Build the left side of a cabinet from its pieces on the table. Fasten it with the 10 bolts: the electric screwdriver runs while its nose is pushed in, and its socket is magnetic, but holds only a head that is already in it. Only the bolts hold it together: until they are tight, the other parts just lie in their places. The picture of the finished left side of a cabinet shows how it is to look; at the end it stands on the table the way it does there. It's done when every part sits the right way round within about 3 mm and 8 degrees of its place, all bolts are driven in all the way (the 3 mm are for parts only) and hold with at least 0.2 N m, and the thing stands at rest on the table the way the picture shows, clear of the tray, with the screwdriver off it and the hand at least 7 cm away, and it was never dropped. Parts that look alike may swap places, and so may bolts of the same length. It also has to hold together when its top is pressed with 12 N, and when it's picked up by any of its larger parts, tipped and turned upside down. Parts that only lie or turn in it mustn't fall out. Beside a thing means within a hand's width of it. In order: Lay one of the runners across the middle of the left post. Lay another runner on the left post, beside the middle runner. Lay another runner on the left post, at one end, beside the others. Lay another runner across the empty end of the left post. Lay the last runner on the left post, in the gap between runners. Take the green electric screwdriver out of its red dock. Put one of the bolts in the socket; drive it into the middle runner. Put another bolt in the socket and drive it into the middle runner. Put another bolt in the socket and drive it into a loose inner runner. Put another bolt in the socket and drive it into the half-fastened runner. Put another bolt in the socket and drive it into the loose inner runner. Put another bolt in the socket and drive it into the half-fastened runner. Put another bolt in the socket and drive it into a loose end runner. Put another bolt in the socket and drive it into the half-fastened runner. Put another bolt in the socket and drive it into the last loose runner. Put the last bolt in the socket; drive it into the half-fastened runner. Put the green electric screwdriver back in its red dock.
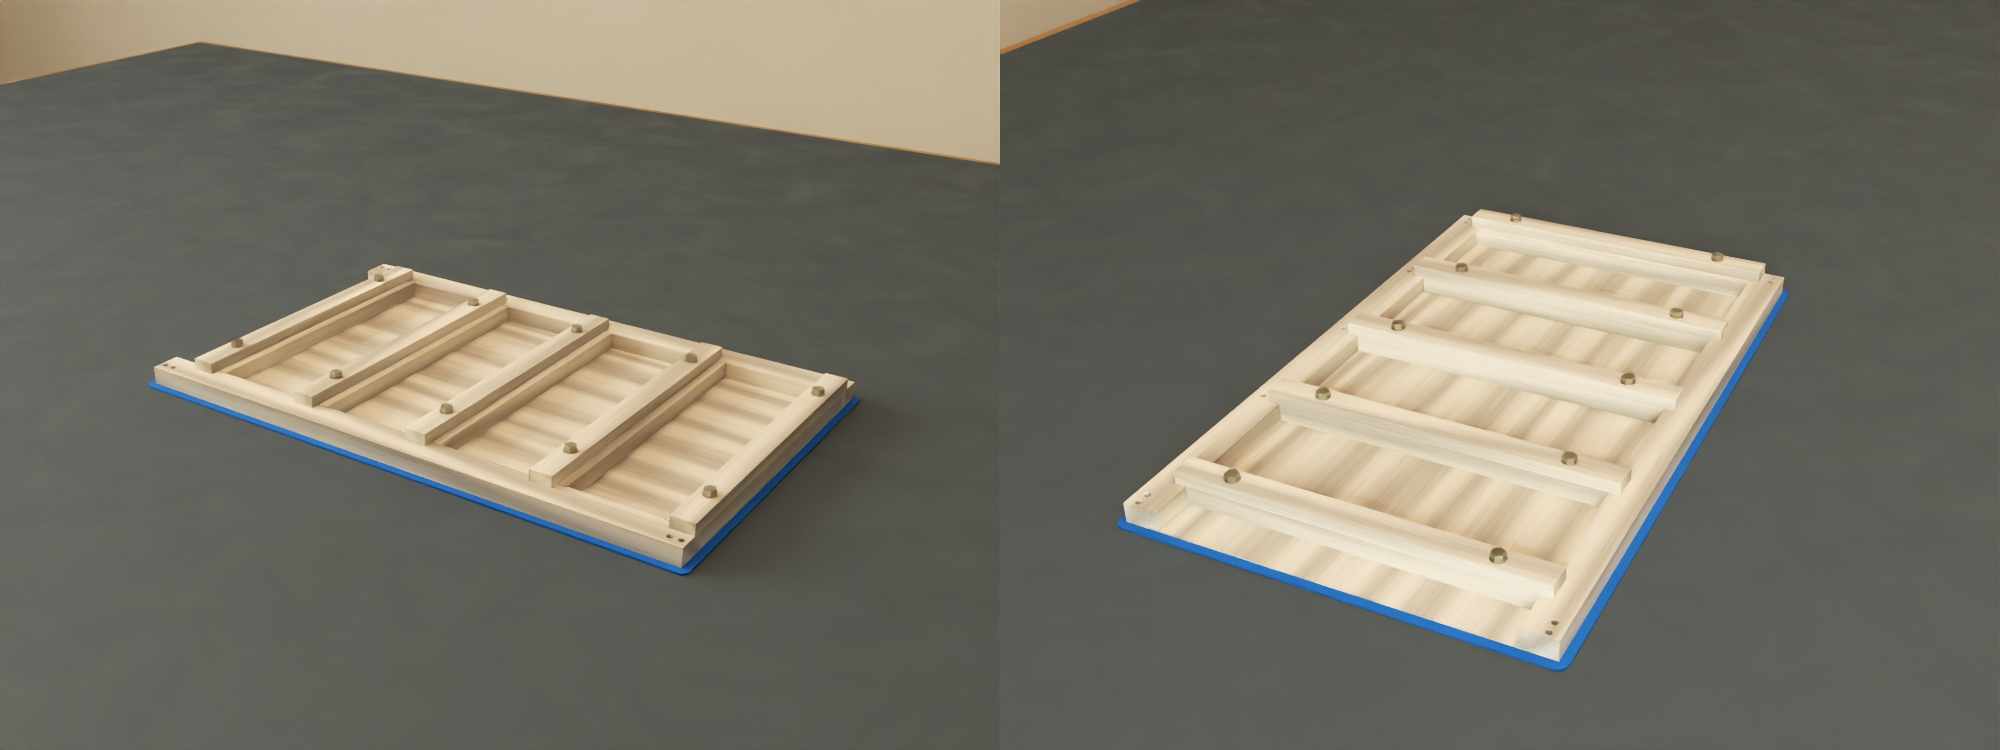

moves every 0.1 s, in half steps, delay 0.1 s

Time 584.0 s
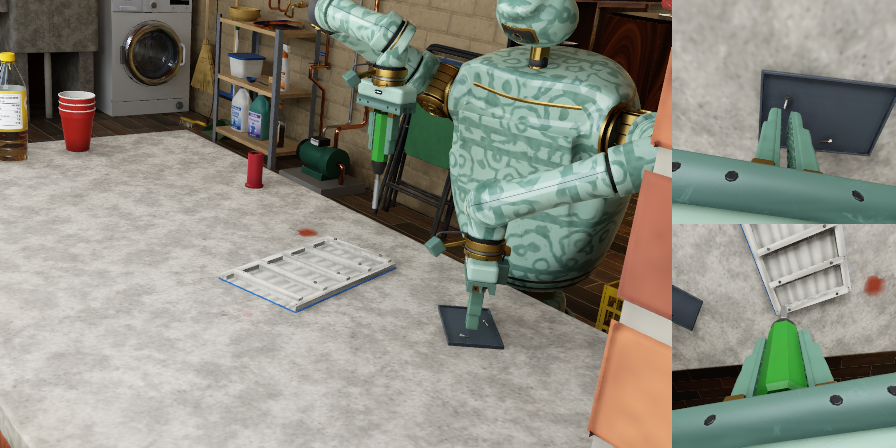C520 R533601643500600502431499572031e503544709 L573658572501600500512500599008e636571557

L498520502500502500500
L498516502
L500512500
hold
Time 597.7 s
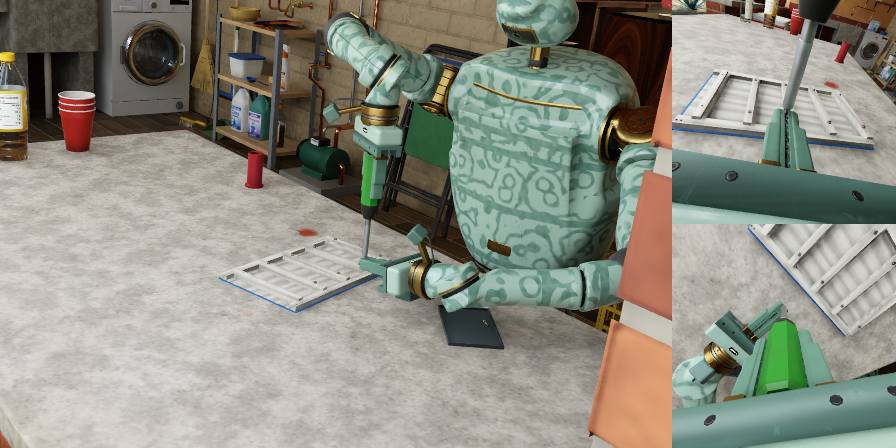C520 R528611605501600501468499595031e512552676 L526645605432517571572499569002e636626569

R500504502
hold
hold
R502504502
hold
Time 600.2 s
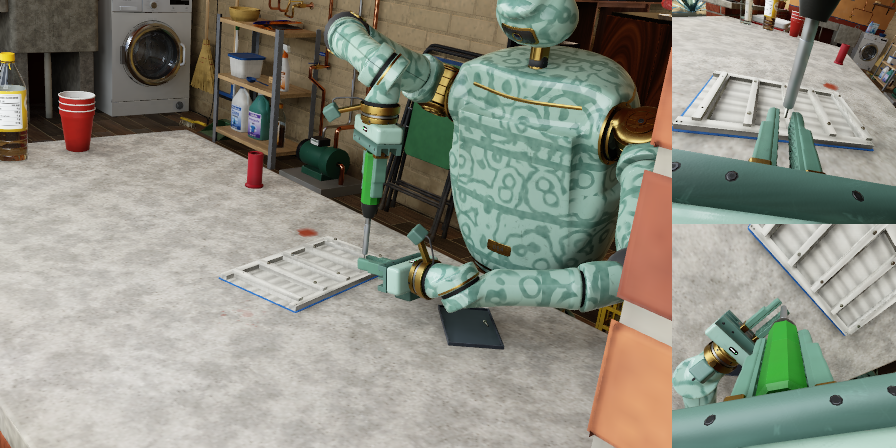C520 R528611605501600501468499595031e512552676 L526644605432516571572499569012e636626570

hold
R502488502
R502480502
R502476500
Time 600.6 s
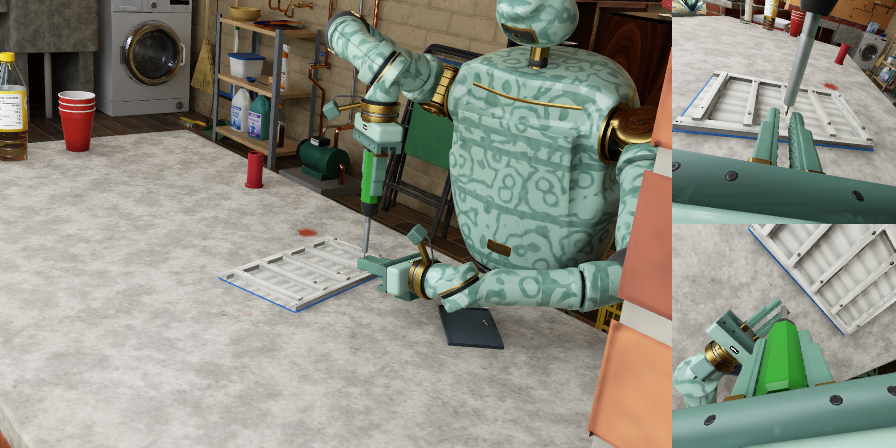C520 R528609605501600501468499595031e513551676 L526644605432516571572499569012e636626570

R502480500
R502486502
hold
hold
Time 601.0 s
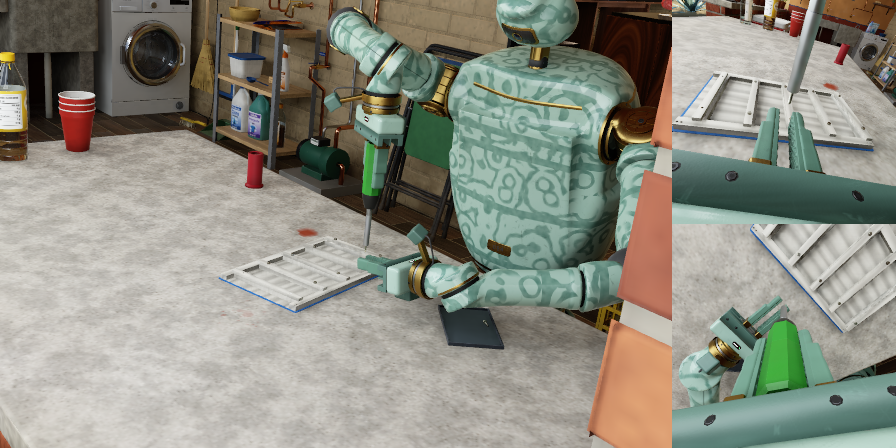C520 R528606605501600501468499595031e513549676 L526644605432516571572499569012e636626570

R500498500
hold
hold
hold
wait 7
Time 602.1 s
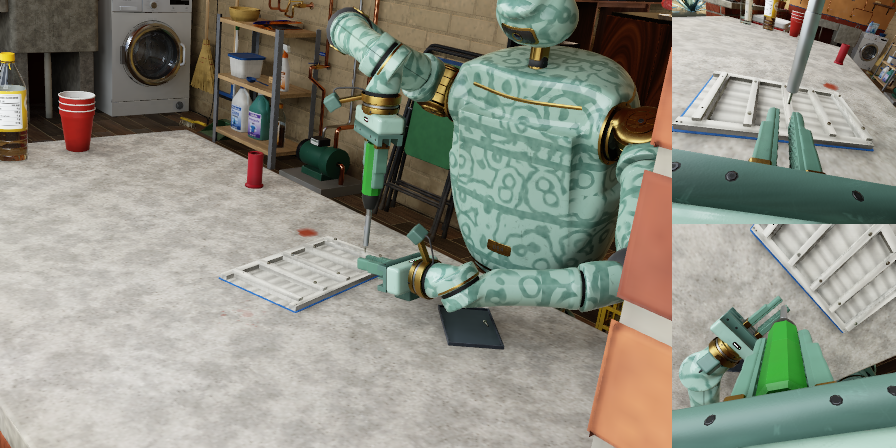C520 R528606605501600501468499595031e513549676 L526644605432516571572499569012e636626570

hold
hold
hold
hold
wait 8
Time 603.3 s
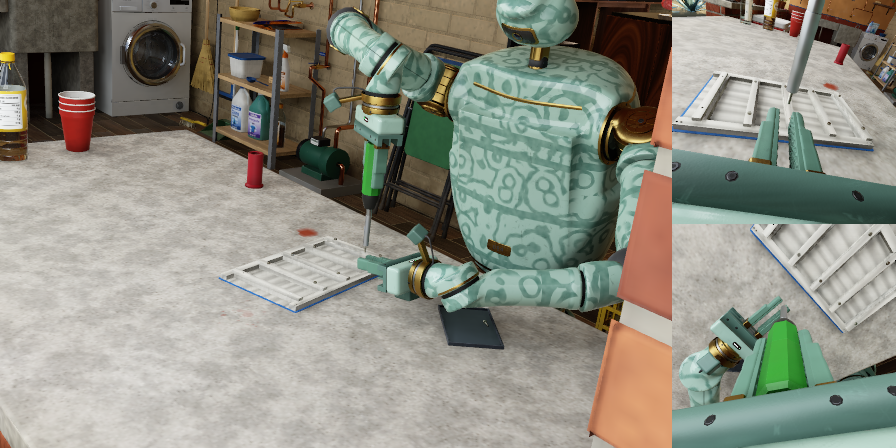C520 R528606605501600501468499595031e513549676 L526644605432516571572499569012e636626570

hold
hold
hold
hold
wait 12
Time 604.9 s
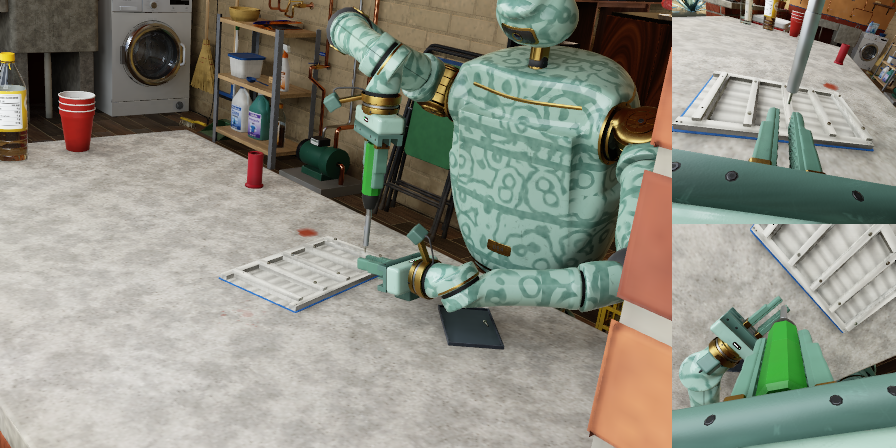C520 R528606605501600501468499595031e513549676 L526644605432516571572499569012e636626570

hold
hold
hold
hold
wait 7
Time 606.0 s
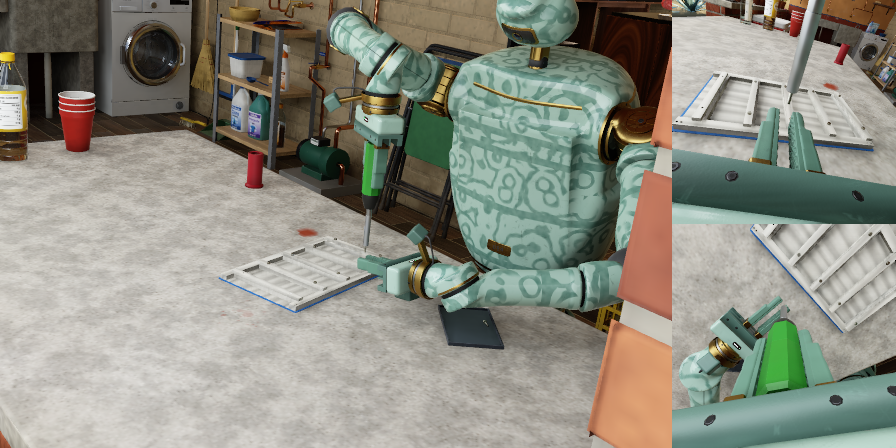C520 R528606605501600501468499595031e513549676 L526644605432516571572499569012e636626570

R500496502500504500500 L504498498
R496490502500516500500 L511500489
R488488505500534502500 L509504482498498496503
R480494505500556502500 L481508479489492485500
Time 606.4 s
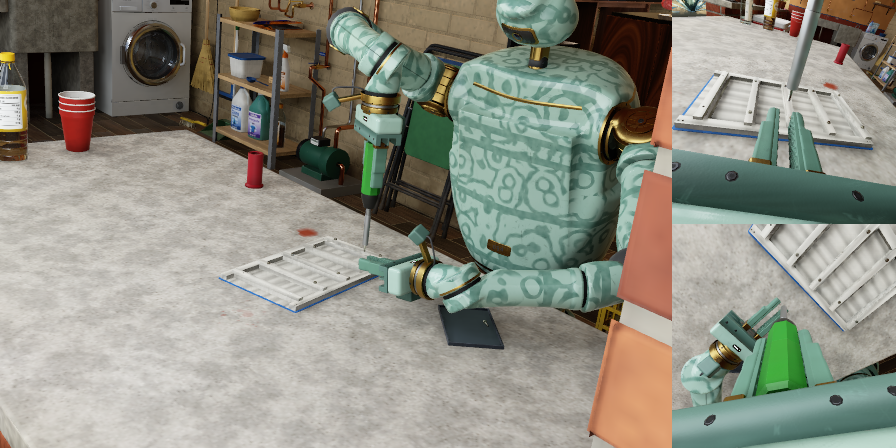C520 R527605605501600501477499597031e513549677 L527645604431516571572499570012e637625569

R474500507500574500500 L447512479481486473493e453442476
R468502510500586500500 L423514482476480467500
R466502510500592500500 L415514484474476465492
R468502508500594500500 L413510484474474465500
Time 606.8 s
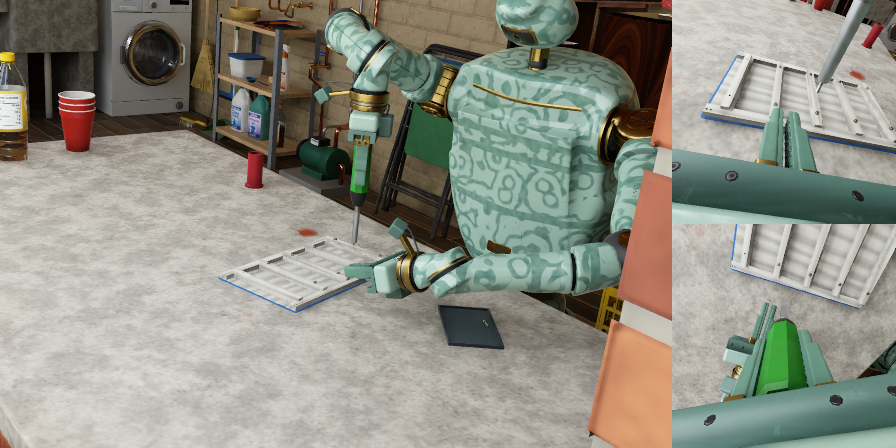C520 R520606606501600501536498593031e511550679 L514648599430540559563495578003e623611566

R470502508500594500500 L419512486474474469495
R468504506500596500500 L429518488477474477500
R466504506500594502500 L445522491483480485500
R468502506502594502500 L470522496489488491500
